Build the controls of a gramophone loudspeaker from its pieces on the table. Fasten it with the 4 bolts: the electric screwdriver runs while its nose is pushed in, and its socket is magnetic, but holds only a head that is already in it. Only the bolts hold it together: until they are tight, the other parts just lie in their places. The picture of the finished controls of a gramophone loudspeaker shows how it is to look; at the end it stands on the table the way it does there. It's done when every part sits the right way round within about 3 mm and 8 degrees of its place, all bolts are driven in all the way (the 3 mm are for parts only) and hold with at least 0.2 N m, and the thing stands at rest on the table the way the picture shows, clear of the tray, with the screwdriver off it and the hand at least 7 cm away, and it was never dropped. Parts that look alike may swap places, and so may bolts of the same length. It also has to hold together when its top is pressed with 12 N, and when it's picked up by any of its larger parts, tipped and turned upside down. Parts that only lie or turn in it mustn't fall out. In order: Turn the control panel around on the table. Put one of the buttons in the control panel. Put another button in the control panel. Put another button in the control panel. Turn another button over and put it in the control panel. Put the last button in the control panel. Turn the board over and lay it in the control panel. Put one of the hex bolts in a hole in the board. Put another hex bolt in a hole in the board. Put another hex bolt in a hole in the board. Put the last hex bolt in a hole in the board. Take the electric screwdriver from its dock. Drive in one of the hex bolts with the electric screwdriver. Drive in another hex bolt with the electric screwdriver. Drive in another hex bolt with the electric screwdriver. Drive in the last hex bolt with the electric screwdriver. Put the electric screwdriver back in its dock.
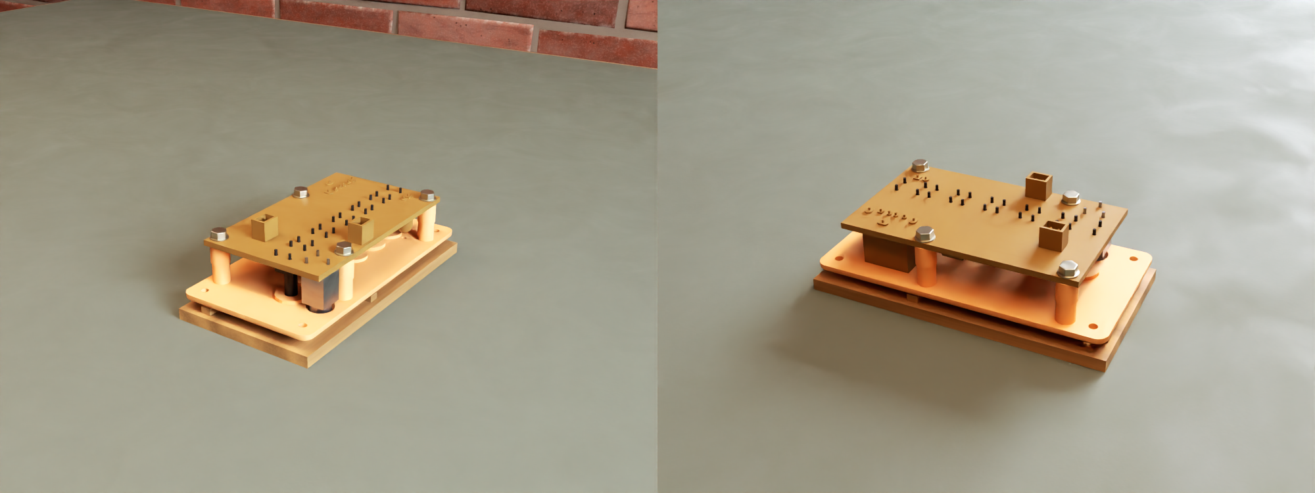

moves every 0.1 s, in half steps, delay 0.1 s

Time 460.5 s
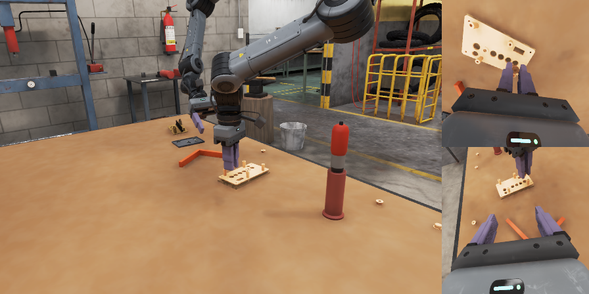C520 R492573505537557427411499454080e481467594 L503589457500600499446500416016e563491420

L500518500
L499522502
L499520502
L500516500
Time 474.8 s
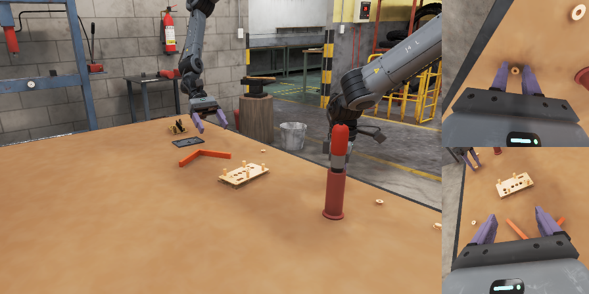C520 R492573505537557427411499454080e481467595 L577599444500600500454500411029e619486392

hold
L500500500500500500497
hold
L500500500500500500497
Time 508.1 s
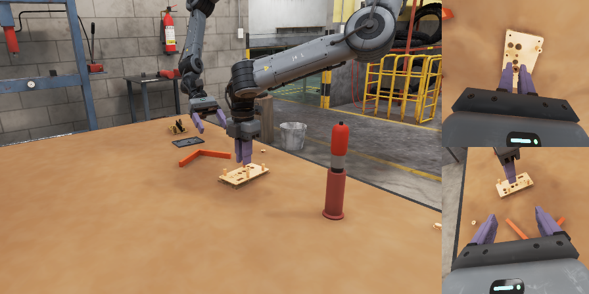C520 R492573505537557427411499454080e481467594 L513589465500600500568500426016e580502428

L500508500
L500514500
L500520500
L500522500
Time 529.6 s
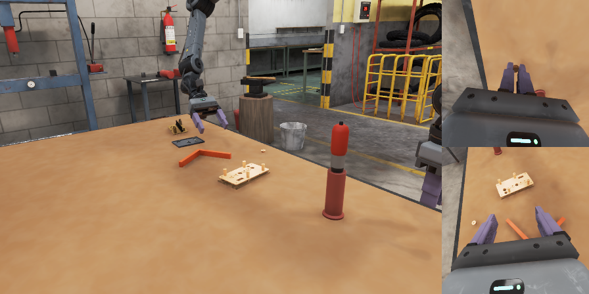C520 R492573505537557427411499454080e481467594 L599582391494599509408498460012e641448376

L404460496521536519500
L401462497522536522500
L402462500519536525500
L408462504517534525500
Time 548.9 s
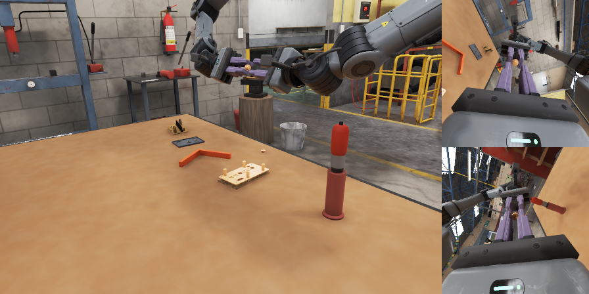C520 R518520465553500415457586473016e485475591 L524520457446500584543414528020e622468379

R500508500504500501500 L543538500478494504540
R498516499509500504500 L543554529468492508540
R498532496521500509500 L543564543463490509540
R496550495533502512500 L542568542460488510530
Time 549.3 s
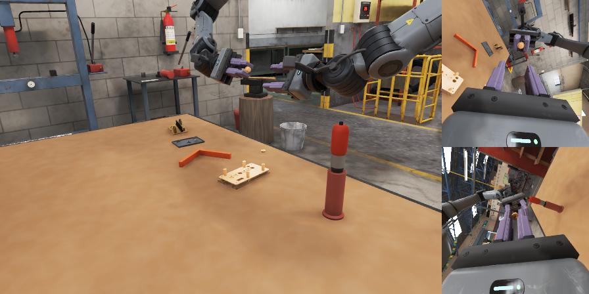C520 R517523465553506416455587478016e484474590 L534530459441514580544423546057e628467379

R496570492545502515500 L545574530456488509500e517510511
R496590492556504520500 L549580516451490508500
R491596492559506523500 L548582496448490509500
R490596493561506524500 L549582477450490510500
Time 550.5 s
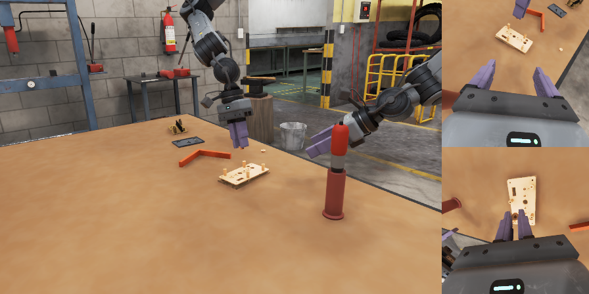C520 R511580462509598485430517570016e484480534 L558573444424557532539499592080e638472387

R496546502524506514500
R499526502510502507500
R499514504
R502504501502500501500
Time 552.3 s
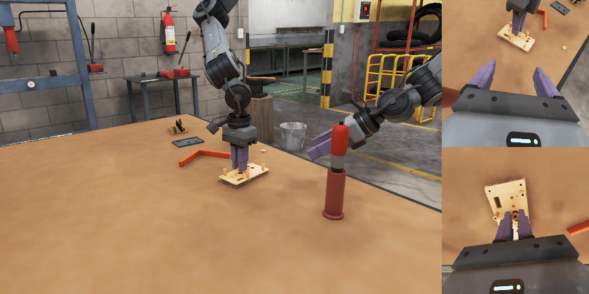C520 R510594462500600500432500574016e494484524 L558573444424557532539500592080e638472387

R503512499
R501508498
R500504500
R500502500
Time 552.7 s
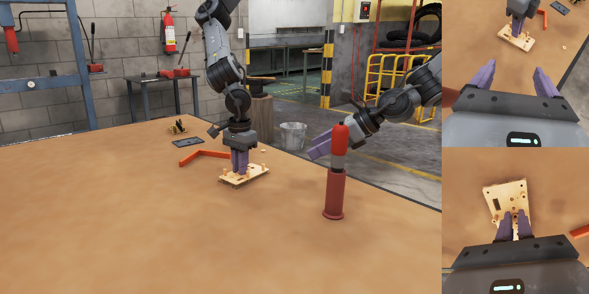C520 R510596462500600500432500574016e495485523 L558573444424557532539500592080e638472387

hold
hold
hold
hold
hold
R500500500500500500505
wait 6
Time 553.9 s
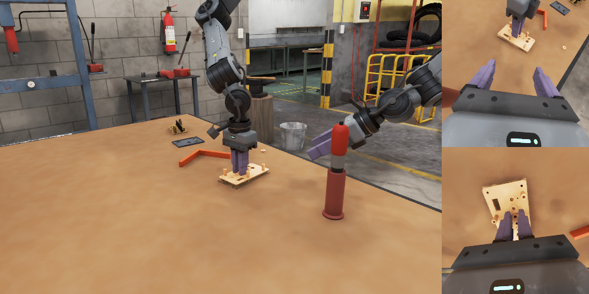C520 R510596462500600500432500574017e495485523 L558573444424557532539500592080e638472387

hold
hold
hold
hold
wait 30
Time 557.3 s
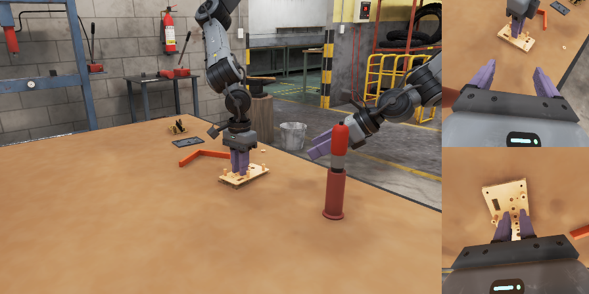C520 R510596462500600500432500574021e495485523 L558573444424557532539500592080e638472387

hold
hold
hold
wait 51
R500496500
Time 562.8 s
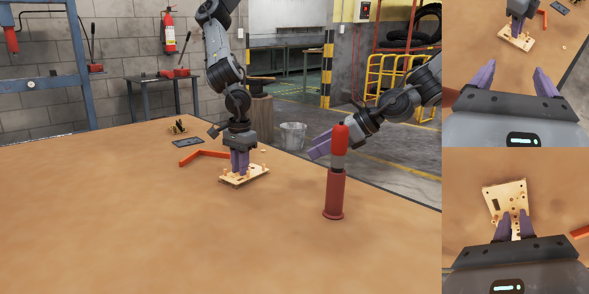C520 R510596462500600500432500574021e495485523 L558573444424557532539500592080e638472387

R499488502
R499474502
R502458504 L500500500
R508452517500502500512
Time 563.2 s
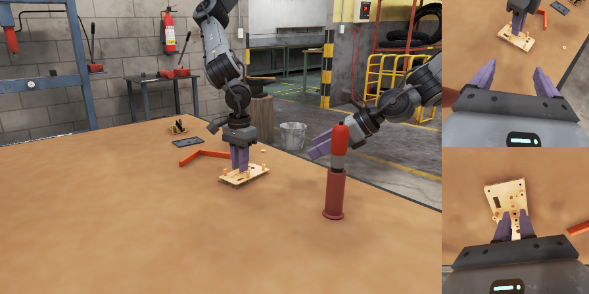C520 R511590463500600500432500574021e492483525 L558573444424557532539500592080e638472387

R515460539500504500500
R528474562500506500500
R540488581500508500500
R543496591501508498500
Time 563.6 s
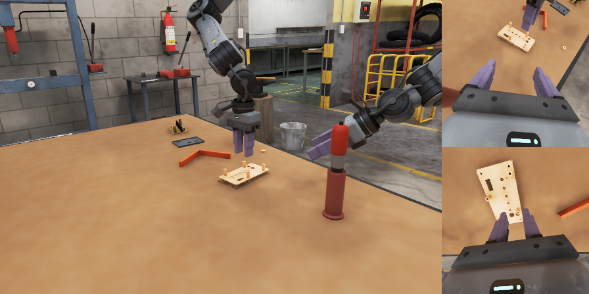C520 R516584475499600499436500577033e486483537 L558573444424557532539500592080e638472387

R545500592501510498500
R544502589500510500500
R546506590500508500500
R546510590500508500500
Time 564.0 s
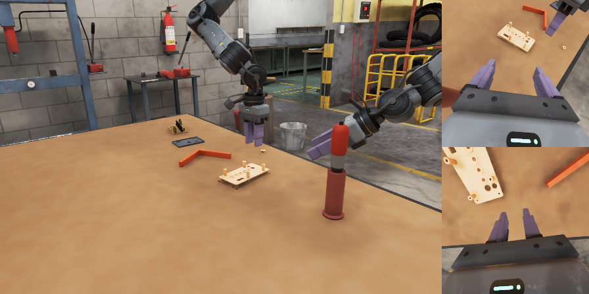C520 R526584496500600499441500581033e485486554 L558573444424557532539500592080e638472387

R543514586500508500500
R538520573501508498500
R530528553501506498500
R518530531500504500500e504504515
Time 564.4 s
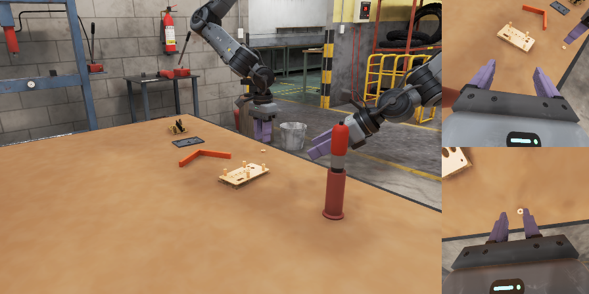C520 R534589512500600500446500584033e487487566 L558573444424557532539500592080e638472387

R507526514
R501516503
hold
hold
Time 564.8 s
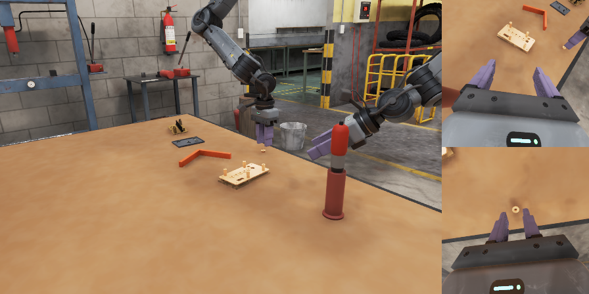C520 R535592514500600500447500585033e488487566 L558573444424557532539500592080e638472387

hold
R500500500
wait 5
R502506501
R501512503
R501518503
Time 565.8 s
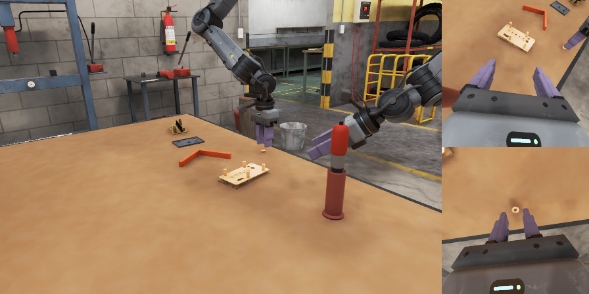C520 R535594514500600500447500585033e488488566 L558573444424557532539500592080e638472387

R502524501
R502522501
R502516501
R499508502
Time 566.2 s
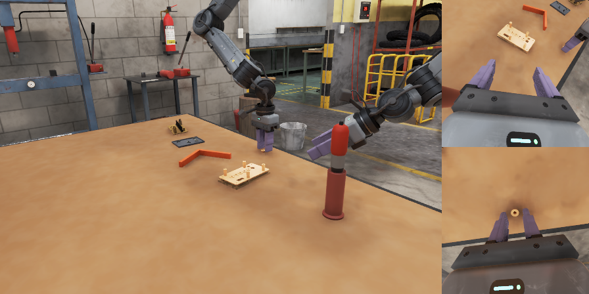C520 R536598514500600500447500585033e489489565 L558573444424557532539500592080e638472387

R500504500
hold
hold
R500500500500500500497
hold
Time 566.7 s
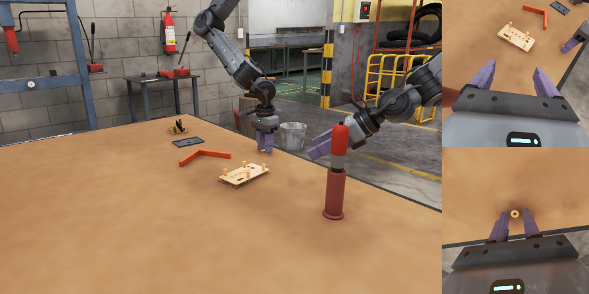C520 R536599514500600500447500585033e489489565 L558573444424557532539500592080e638472387

hold
hold
hold
R499500502500500500497
hold
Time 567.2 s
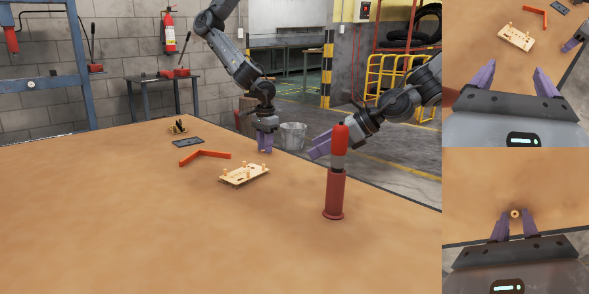C520 R536599514500600500447500585027e489489565 L558573444424557532539500592080e638472387

R500500500500500500497
hold
R500500500500500500497
R500500500
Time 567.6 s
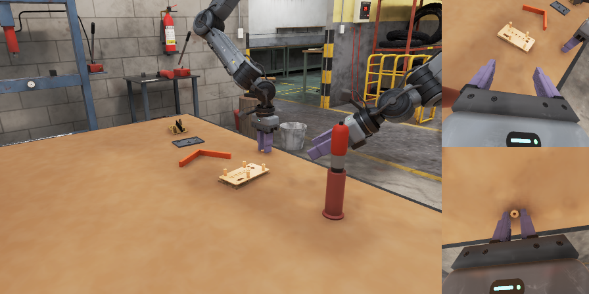C520 R536599514500600500447500585021e489489565 L558573444424557532539500592080e638472387

R500500500500500500497
hold
R500500500500500500497
hold
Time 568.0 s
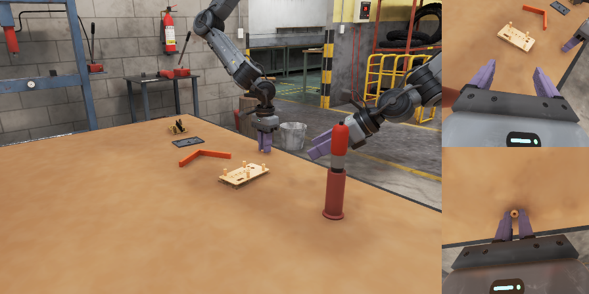C520 R536599514500600500447500585016e489489565 L558573444424557532539500592080e638472387

R500500500500500500497
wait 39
R500496500
R498486499
R499474497
R499458494
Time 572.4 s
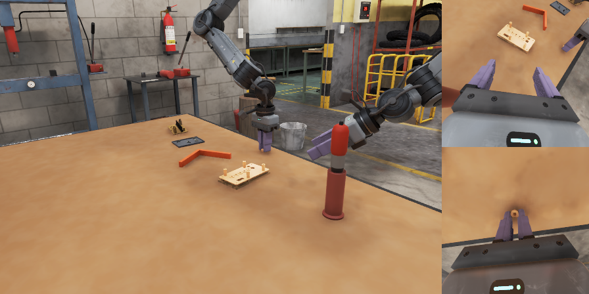C520 R536597514500600500447500585016e489488566 L558573444424557532539500592080e638472387

R494448487
R489454466500502500500
R483464446
R478476428500504500500
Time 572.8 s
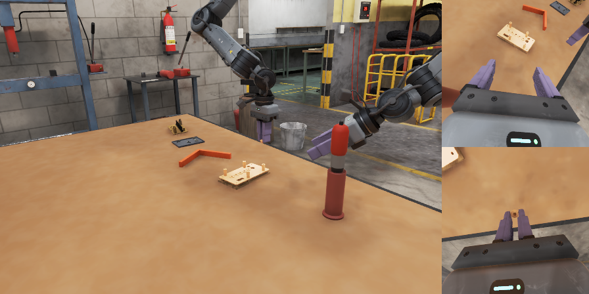C520 R534586509500600499447500585016e487487563 L558573444424557532539500592080e638472387

R472488419502506501500
R472496416
R474500416500504500500
R474504416500506500500
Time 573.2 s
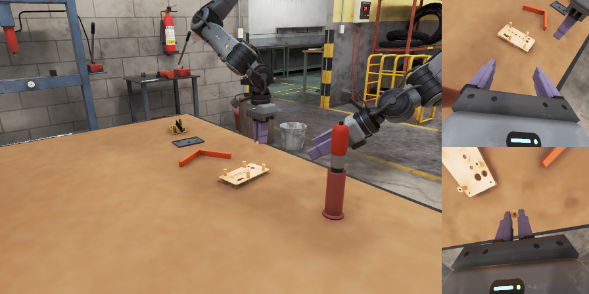C520 R528584491500600500450500587016e489489549 L558573444424557532539500592080e638472387

R472508419
R476514431500504500500
R483518450
R491518475
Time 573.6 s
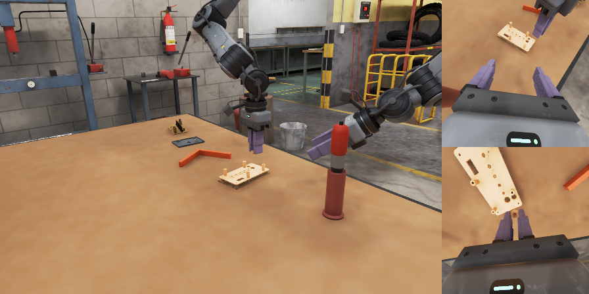C520 R523587474500600500453500588016e492489536 L558573444424557532539500592080e638472387

R497514491
hold
hold
hold
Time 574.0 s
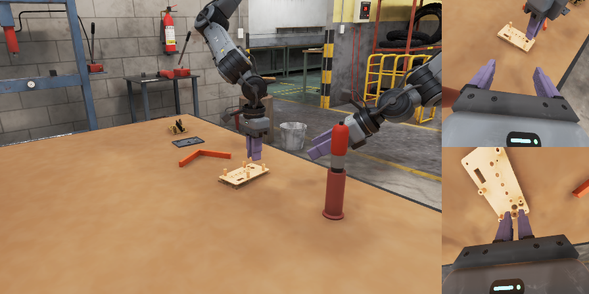C520 R522589472500600500453500588016e493489535 L558573444424557532539500592080e638472387

hold
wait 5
R498502499
R500506500
R501512498
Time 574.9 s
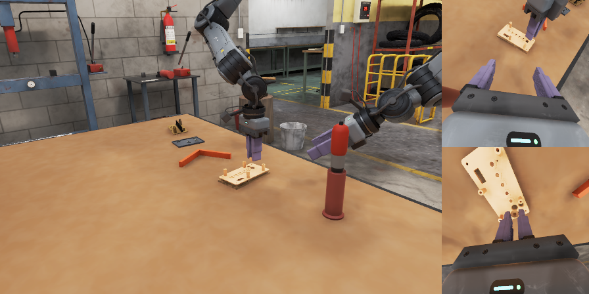C520 R522590472500600500453500588016e493489535 L558573444424557532539500592080e638472387

R501520498
R500522500
R502520501
R501516503
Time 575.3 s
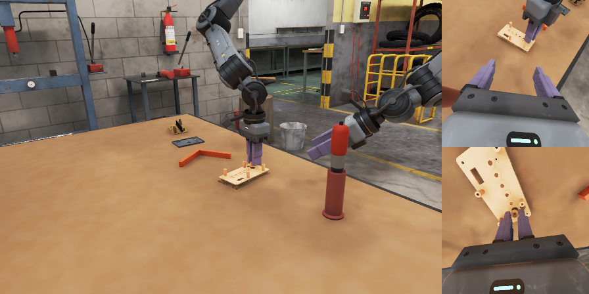C520 R522594472500600500453500588016e495490534 L558573444424557532539500592080e638472387

R500512500
R500508500
R501504498
R500502500
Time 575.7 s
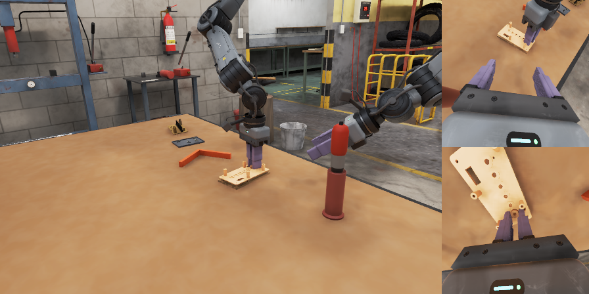C520 R522596472500600500453500588016e495490534 L558573444424557532539500592080e638472387

R500502500
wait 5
R500500500500500500505
hold
hold
hold
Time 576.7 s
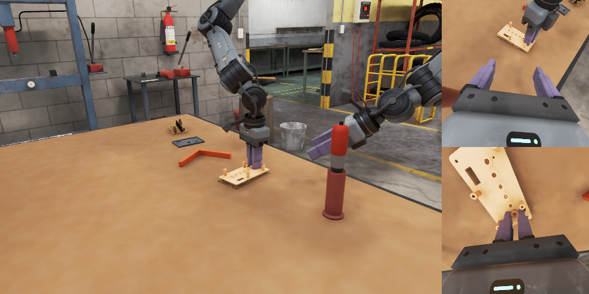C520 R522596472500600500453500588020e496491534 L558573444424557532539500592080e638472387

hold
hold
hold
hold
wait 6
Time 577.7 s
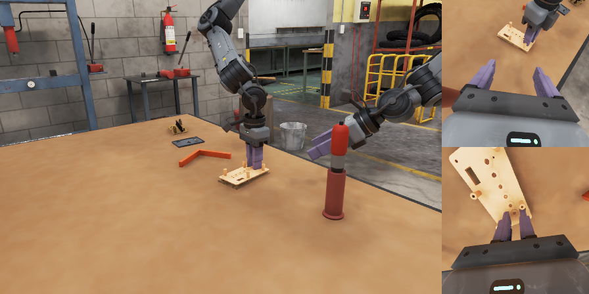C520 R522596472500600500453500588021e495491534 L558573444424557532539500592080e638472387

hold
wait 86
R500498500
R500490500
R498476499
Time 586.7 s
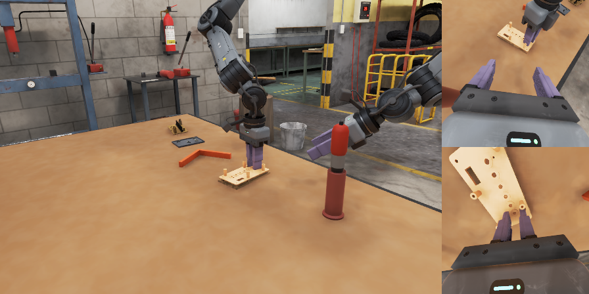C520 R522596472500600500453500588021e495490534 L558573444424557532539500592080e638472387

R496462502500502500500
R491456513500506500540
R481458536500512500540
R468466556502518501540e466484554
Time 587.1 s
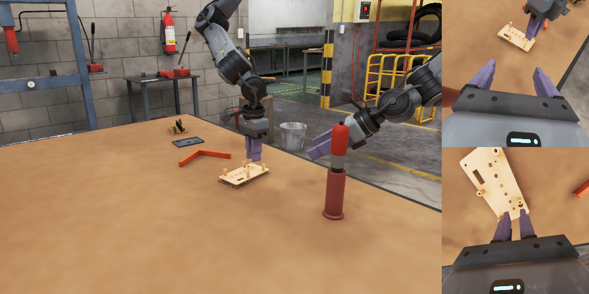C520 R521587474500600500456500590021e490488540 L558573444424557532539500592080e638472387

R457480572503524499540
R451490581503528499540
R452494583503530499540
R450492582503530499540
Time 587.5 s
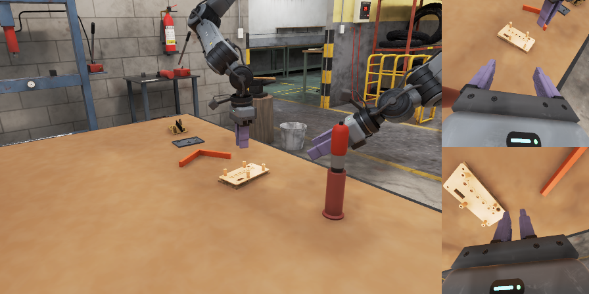C520 R511583490500600501474499597021e484485557 L558573444424557532539500592080e638472387

R450492582502530501540
R449492584502530501540
R449492588503532499540
R447494587503532499528
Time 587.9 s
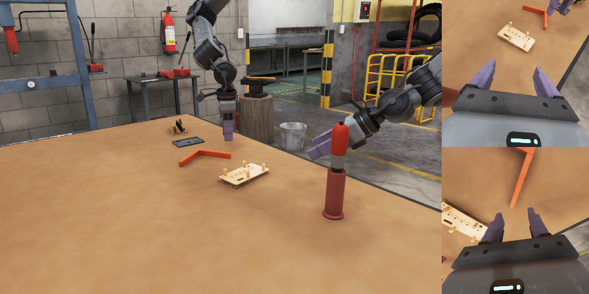C520 R500581509500600503498497600065e482479576 L558573444424557532539500592080e638472387

R446496584502530501500
R448498583502530501500
R448498583502530501500
R450498582502528501500
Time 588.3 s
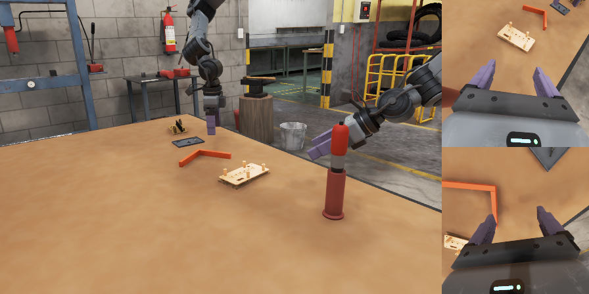C520 R487580528500600504522496597086e482471592 L558573444424557532539500592080e638472387

R452500583502530501500
R452500583503530502500
R451500585503530502500e506462542
R449500584502530501500
